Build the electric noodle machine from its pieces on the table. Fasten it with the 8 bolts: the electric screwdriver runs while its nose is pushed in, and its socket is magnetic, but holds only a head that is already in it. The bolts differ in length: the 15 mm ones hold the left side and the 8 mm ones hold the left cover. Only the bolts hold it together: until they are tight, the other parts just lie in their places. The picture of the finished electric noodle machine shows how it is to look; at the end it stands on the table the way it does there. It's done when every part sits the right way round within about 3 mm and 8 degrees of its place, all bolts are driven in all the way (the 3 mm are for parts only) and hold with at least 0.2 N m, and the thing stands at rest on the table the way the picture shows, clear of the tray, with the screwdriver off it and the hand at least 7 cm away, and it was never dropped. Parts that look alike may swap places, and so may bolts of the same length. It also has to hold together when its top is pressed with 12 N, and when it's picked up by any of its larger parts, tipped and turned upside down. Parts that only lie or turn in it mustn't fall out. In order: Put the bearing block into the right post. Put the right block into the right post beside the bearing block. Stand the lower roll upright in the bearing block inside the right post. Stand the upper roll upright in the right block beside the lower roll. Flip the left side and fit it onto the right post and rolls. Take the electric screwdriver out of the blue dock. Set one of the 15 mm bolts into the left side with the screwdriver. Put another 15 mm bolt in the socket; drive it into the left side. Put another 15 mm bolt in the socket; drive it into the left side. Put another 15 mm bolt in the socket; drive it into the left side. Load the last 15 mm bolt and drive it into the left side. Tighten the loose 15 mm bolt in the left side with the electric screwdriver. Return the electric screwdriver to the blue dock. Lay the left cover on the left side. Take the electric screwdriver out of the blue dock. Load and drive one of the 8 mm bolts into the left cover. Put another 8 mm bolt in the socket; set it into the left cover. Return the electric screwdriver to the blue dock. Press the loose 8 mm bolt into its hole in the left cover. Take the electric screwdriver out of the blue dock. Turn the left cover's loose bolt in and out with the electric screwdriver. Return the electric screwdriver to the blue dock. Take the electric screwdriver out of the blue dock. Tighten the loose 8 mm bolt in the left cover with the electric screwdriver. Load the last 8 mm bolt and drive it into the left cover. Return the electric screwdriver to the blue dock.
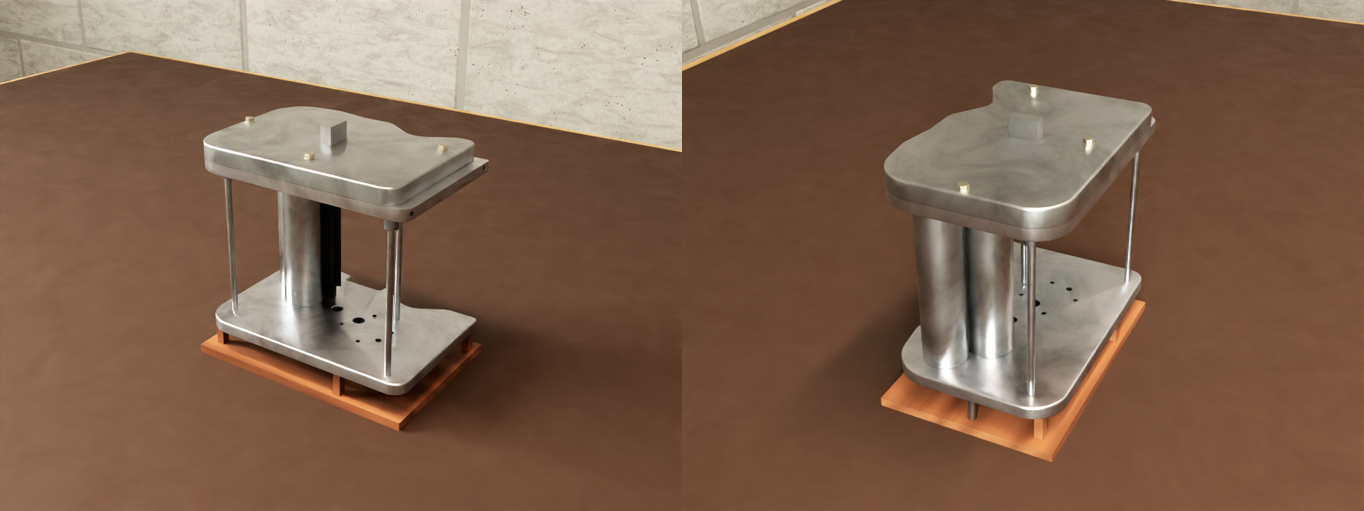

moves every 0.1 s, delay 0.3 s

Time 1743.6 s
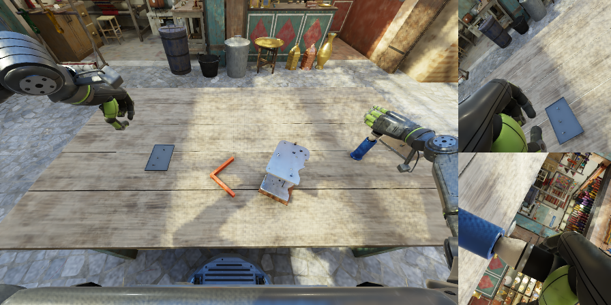C550 R650605378549527583414499551070t515504625i521589625m504589625r488590622l472592608e621594257 L431577339501600500499500400004t517467607i518439608m507457574r490460566l479461560e374533261 E500550

R499462499e509480500
R499467498
R498474498
R499482499
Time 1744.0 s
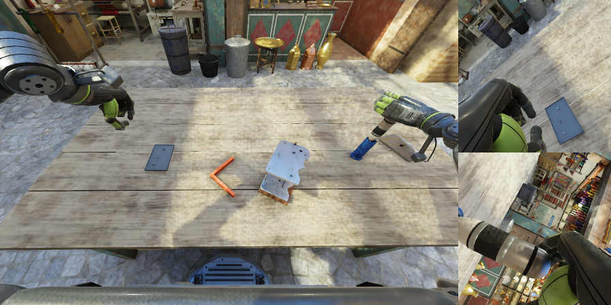C550 R650590378549527583414499551070t515504625i521589625m504589625r488590622l472591609e625587257 L431577339501600500499500400004t517467607i518439608m507457574r490460566l479461560e374533262 E500550

R499489500
hold
hold
hold
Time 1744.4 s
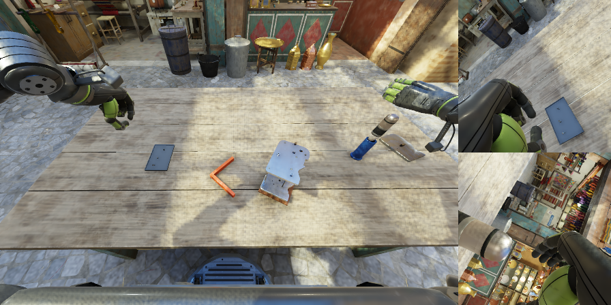C550 R650579378549527583414499551070t515504625i521589625m504589625r488590622l472591609e627581258 L431577339501600500499500400004t517467607i518439608m507457574r490460566l479461560e374533262 E500550

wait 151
B499498501
B498492504
B497486508
B495479511
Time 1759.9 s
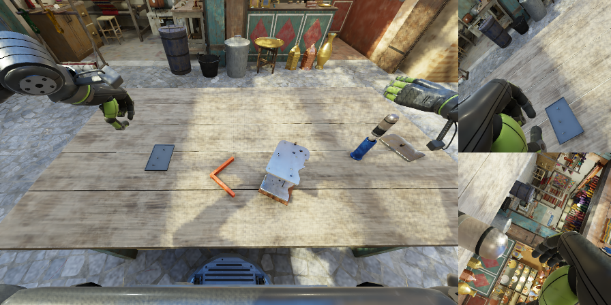C550 R650578378549527583414499551070t515504625i521589625m504589625r488590622l472591609e627581258 L431577339501600500499500400004t517467607i518439608m507457574r490460566l479461560e374533262 E500550

B493473514
B492466517
B491461520
B489456523
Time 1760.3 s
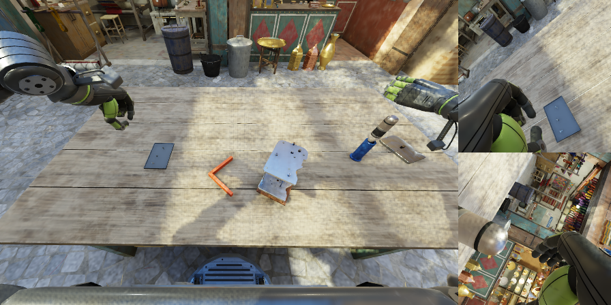C550 R648573377548527583414499550070t515504625i521589625m504589625r488590622l472591609e627576257 L430572336502600500500500400004t517467607i518439608m507457574r490460566l479461560e374528258 E500550

B488451526
B488447528
B487443530
B486440531
